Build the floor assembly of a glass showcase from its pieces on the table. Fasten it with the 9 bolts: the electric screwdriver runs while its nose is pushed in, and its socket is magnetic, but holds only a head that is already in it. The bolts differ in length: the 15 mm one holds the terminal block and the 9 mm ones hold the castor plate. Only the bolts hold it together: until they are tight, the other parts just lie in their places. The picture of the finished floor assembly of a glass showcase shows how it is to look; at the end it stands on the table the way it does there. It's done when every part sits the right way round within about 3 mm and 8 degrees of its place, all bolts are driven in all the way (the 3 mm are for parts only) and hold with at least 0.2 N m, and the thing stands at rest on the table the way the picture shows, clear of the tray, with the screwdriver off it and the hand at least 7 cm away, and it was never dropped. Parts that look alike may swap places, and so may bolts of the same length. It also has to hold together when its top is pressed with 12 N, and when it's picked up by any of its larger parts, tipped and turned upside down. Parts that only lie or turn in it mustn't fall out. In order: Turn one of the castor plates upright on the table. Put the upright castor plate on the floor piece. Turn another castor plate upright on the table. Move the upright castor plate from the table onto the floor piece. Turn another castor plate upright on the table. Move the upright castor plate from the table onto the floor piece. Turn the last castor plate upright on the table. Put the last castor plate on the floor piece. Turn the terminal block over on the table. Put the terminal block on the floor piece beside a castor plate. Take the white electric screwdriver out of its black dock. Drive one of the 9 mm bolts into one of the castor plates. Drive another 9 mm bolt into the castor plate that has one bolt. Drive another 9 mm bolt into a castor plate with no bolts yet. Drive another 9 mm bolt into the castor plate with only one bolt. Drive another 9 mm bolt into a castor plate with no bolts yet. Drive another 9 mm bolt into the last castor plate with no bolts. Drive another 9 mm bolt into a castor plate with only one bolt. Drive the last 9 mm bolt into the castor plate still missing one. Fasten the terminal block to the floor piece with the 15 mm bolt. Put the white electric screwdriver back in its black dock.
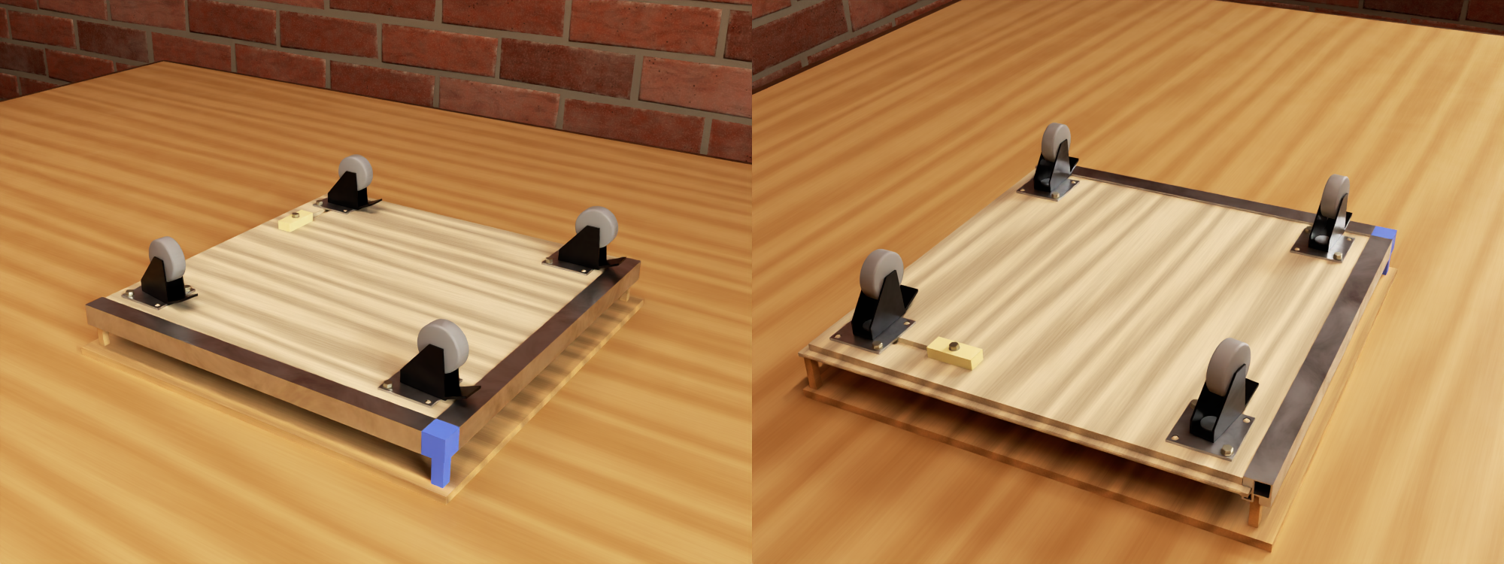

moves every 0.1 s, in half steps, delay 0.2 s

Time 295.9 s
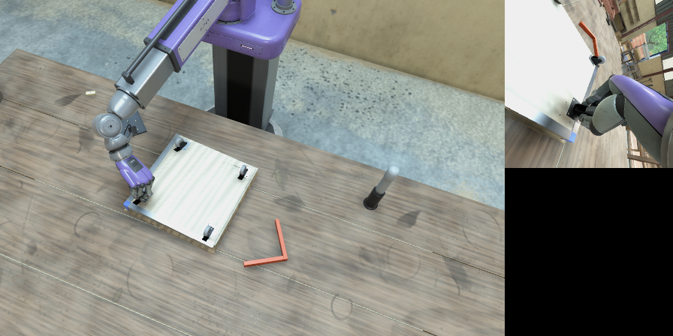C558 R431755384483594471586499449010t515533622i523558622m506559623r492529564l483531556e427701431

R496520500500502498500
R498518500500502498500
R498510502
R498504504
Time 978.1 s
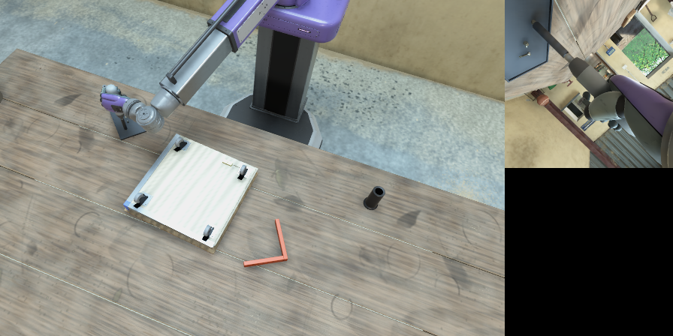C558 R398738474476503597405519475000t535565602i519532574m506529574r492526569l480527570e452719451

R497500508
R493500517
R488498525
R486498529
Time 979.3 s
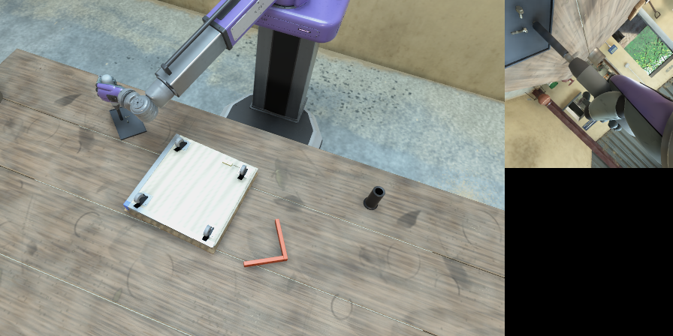C558 R392739488477504597405519476000t535565602i519532574m506529574r492526569l481527570e446719463

R486498529
R485498531
R488498525
R494498518
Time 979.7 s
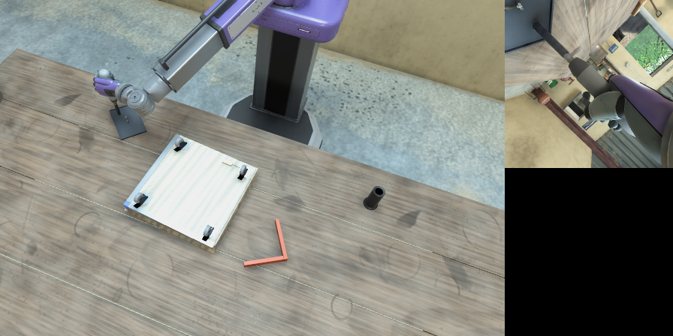C558 R389739493477503597405519476000t535565602i519532574m506529574r492526569l480527570e443719468

R499496510
hold
R500496502
hold
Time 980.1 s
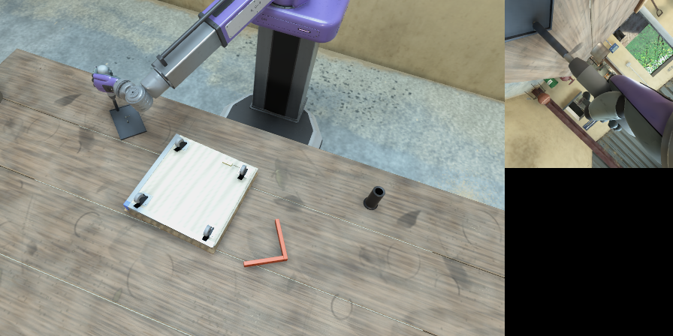C558 R387739497477503597405519476000t535565602i519532574m506529574r492526569l480527570e442719471

hold
R502494500
R502492500
R502488502l503500481
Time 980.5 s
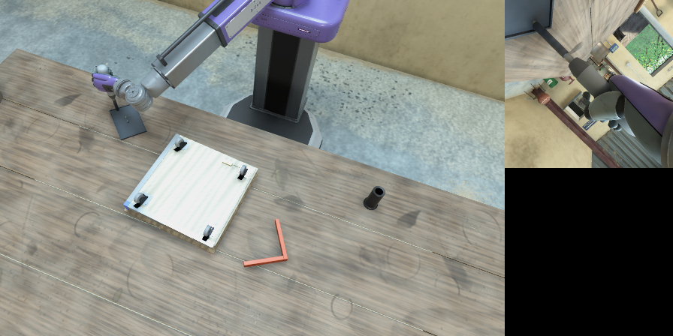C558 R387738497477503597405519476000t535565602i519532574m506529574r492526569l480527570e442719471

R504488498498502500500
R511494487498506500500
R511500483498508500500
R507500491
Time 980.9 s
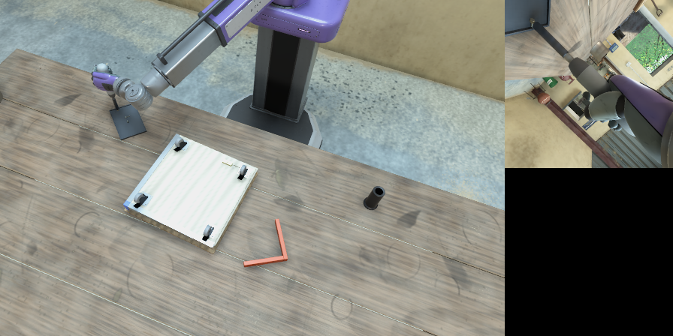C558 R388737496478503597405519477000t535565602i519532574m506529574r492526569l481527570e443718469

hold
Rr499503484l502499481
hold
hold
hold
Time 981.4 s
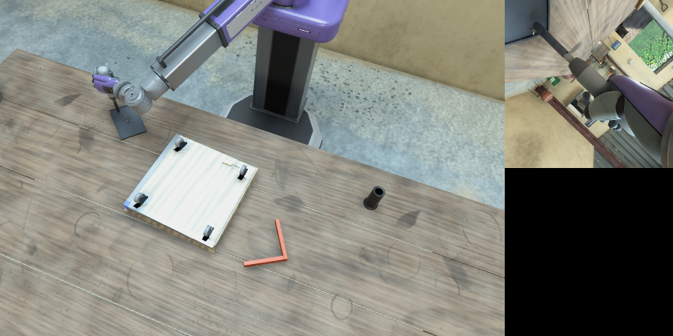C558 R389737494480504598404519480000t535565602i519532574m506529574r492526568l481527570e442718467

hold
hold
hold
hold
hold
Rr500503484
hold
hold
hold
hold
hold
hold
hold
hold
hold
Rl503500481
hold
Rr499503485
hold
hold
Rl502499481
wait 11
R500500502
R500506504500502500500
R499506508
R497502510
R499498508
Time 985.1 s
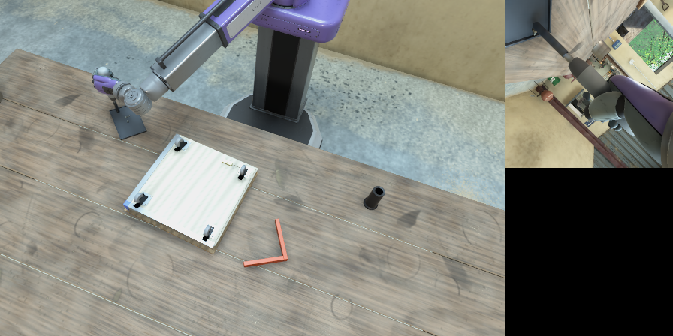C558 R389738495481503598404519481000t535565602i519532574m506529574r492526569l480527570e442719467

R499498506
R499496506
R500494504
R500492504t498501500
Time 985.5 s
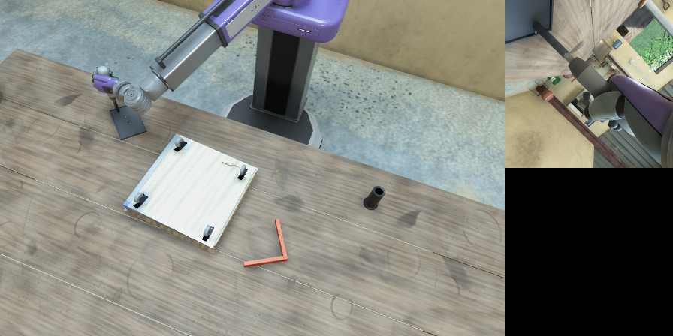C558 R388739496481503598404519481000t535565602i519532574m506529574r492526568l480527570e441719468

R500490504
R499490506
R499492506r499503484
R499494506
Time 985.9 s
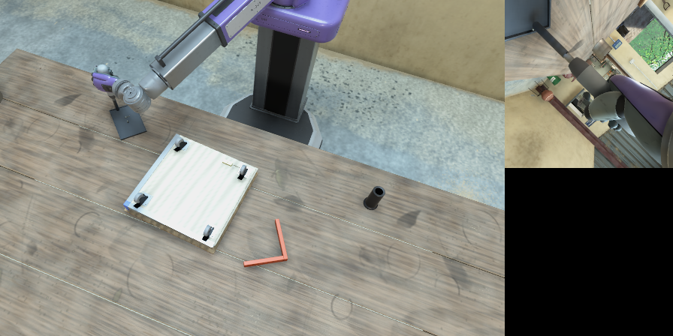C558 R388737496481503598404519481000t535565602i519532574m506529574r492526569l480527570e441718469

R498496504t498502499
R498496504
R498498506
hold
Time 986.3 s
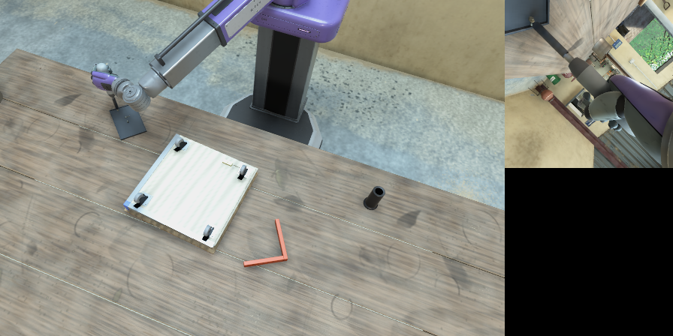C558 R388737497481503598404519481000t535565602i518532574m506529574r492526568l480527570e441718469

R500498504t498502499l503500481
R500496502
hold
hold
hold
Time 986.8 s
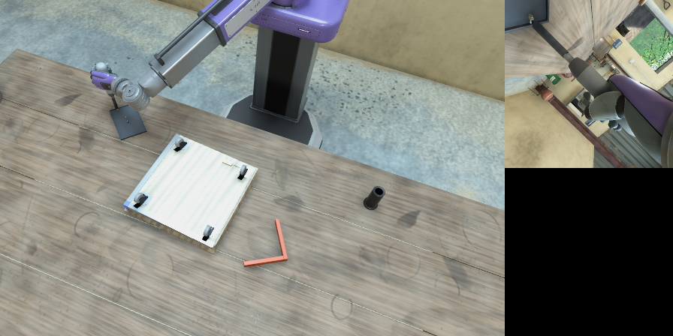C558 R387737498481503598404519481000t534565602i518532575m506529574r491526568l480527570e440718470

Rt498503499l502499481
hold
hold
hold
hold
hold
hold
Rr500503484
Rt498502498
hold
hold
hold
hold
hold
hold
Rl503500481
hold
Rt498502500
Rr499503485
hold
Rl502499481
hold
hold
hold
Rt499502498
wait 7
Rt498502500
R502498498
R507500493
R509500489498498502500t498502499
R509502485
R509502489
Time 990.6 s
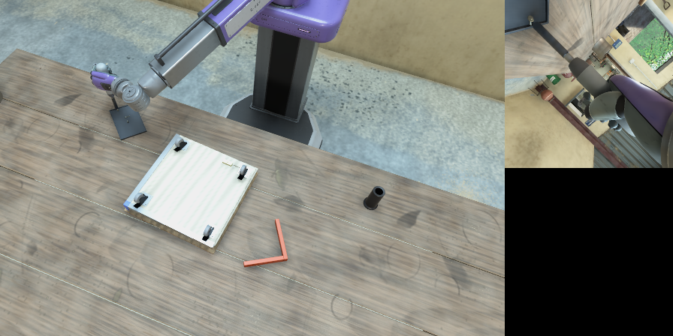C558 R388737497481503598404519481000t534565602i518532575m506529574r492526569l480527570e441718469

hold
hold
hold
R500496500t498502498
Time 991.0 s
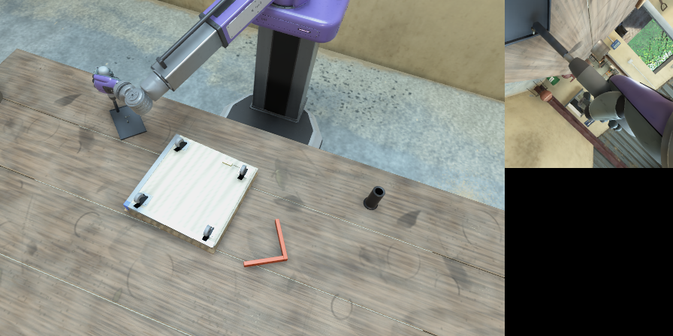C558 R389738495480503598404518480000t534565602i518532575m506529574r492526569l480527570e442719467

hold
hold
hold
hold
hold
hold
Rt498501500
Rr499503484
hold
hold
hold
Rt499502500
hold
hold
hold
Rt499502498
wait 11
Rr500503484
hold
hold
hold
hold
R502500502
R502504502498502498500
R500504504t499502499
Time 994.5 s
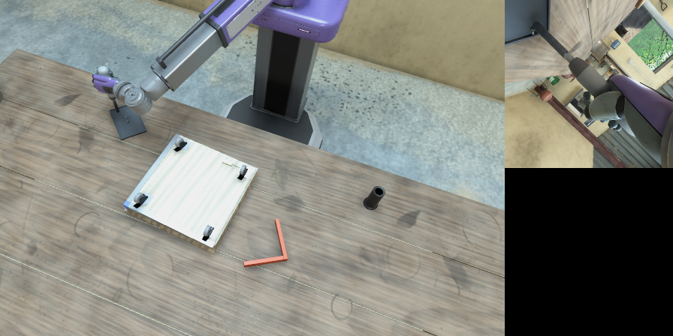C558 R389738494480503598404518480000t535565602i518532575m506529574r492526568l480527570e442719467

R497502508
R497498508l503500481
R498498506r499503485
R500496504
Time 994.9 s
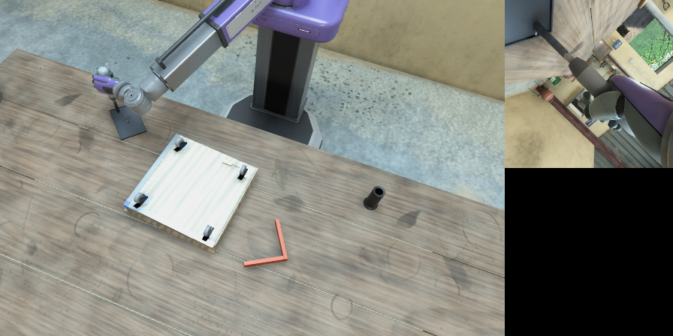C558 R388739495481503598404519481000t535565602i518532575m506529574r492526568l481527570e441719468

R500494504
R499492506l502499481
R501492506
R501492506
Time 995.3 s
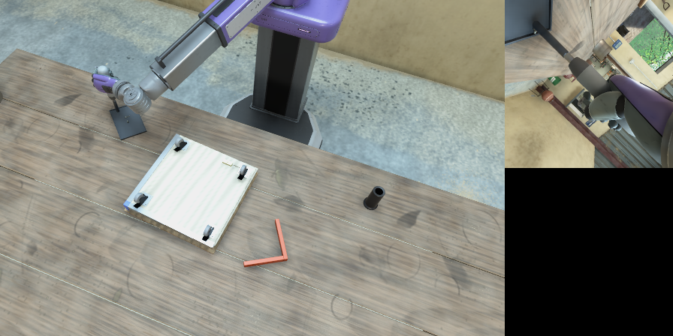C558 R388738496481504598404519481000t535565602i518532575m506529574r492526568l481527570e441719468

R499492506
R498492506t500501499
R498494506
R499496506
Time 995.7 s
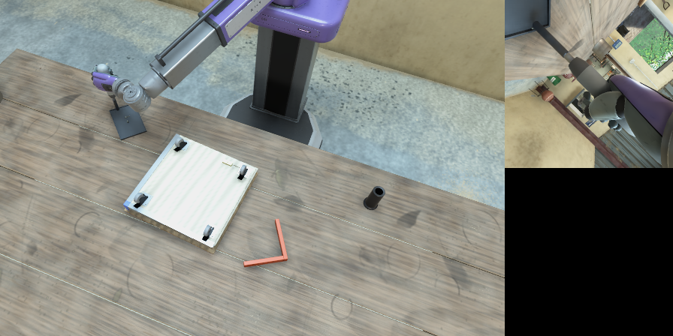C558 R388737497481504598404519481000t535565601i518532575m506529574r492526569l480527570e441718469

R499498506
R499498506t499502500
hold
hold
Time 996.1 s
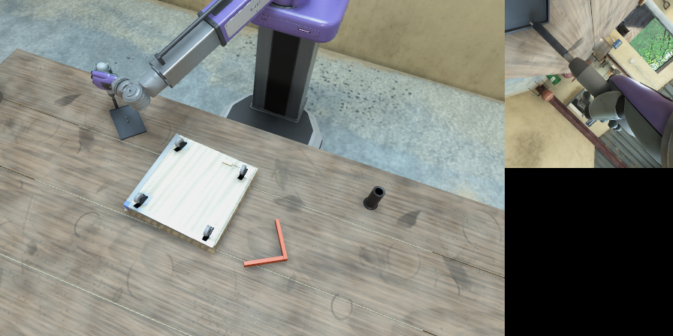C558 R387737498481504598404519481000t536565601i519532574m506529574r492526569l480527570e441718470

hold
hold
hold
hold
hold
Rt498502498
hold
hold
hold
hold
hold
hold
hold
Rt499501500
hold
hold
hold
hold
hold
Rr499503484
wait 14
R502494500
R502492500
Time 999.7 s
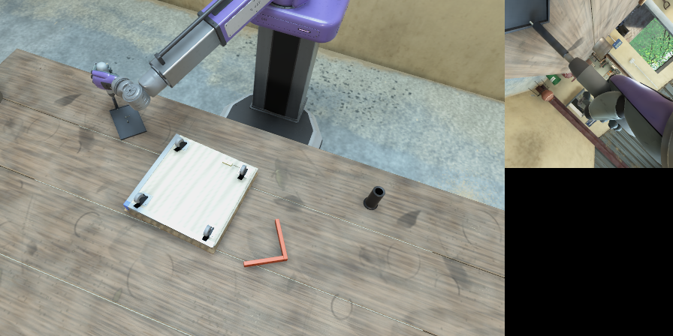C558 R387737498481504598404519481000t535565602i519532575m506529574r491526568l480527570e441718470

R502492500l502500481
R500492502
R498490506t499502499r500503484
R495490508
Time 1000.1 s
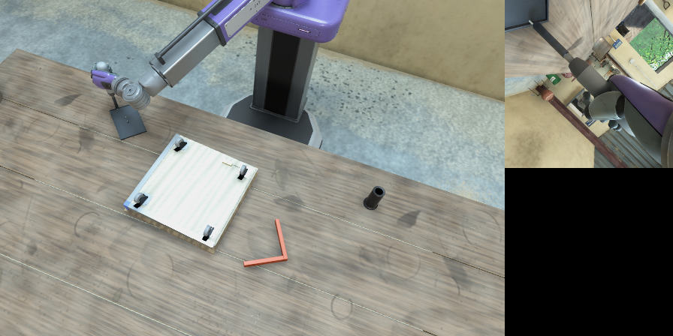C558 R388736498481503598404519481000t535565602i519532575m506529574r491526568l480527570e441717470

hold
hold
hold
hold
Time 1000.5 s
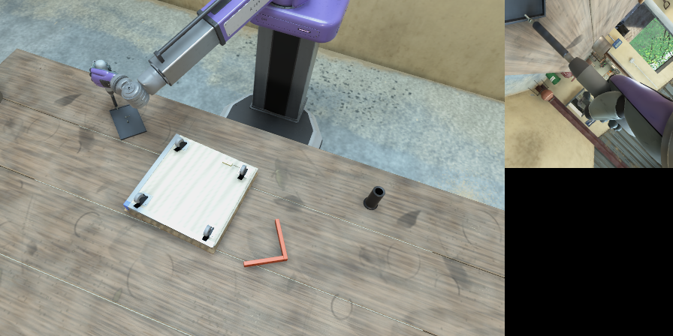C558 R387735499481503598404519481000t535565602i519532575m506529574r492526568l480527570e440716471

hold
hold
hold
hold
Rr499503485
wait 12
Rl503500481
hold
hold
hold
Rl502499481
hold
hold
hold
hold
hold
hold
hold
hold
Rr499503484
hold
R502498502
R502502502
R502504502
R502504502
R502504502
R500502502
hold
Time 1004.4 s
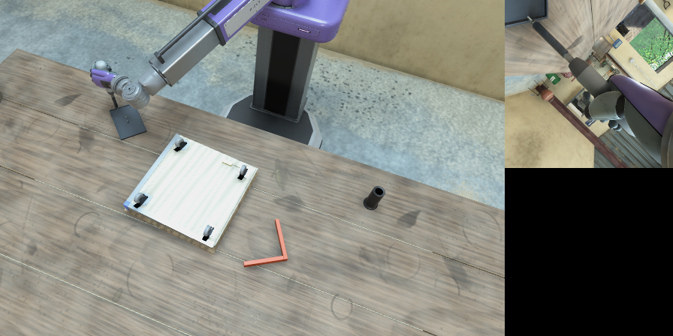C558 R387736499481503598404519481000t535565602i519532575m506529574r492526568l480527570e440717471

hold
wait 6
R502500502
hold
hold
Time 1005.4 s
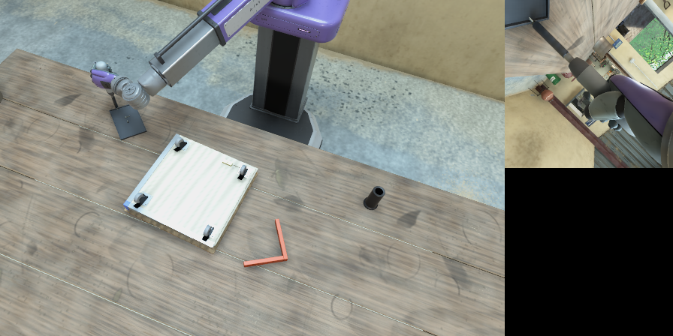C558 R387737499481503598404519481000t535565602i519532575m506529574r492526568l480527570e440718471

R500498500
hold
hold
R502498502
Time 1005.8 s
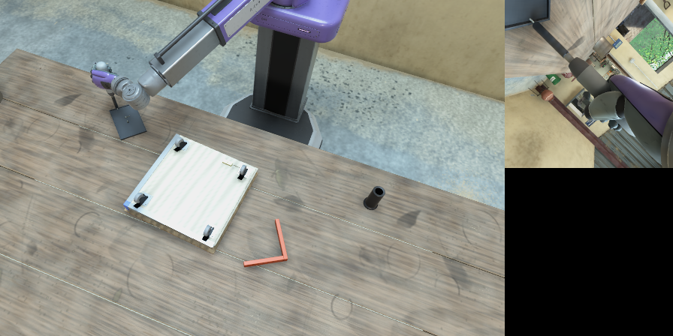C558 R387737499481503598404519481000t535565602i519532575m506529574r492526568l480527570e440718471

hold
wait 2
R502492502
R502486502
R502486500
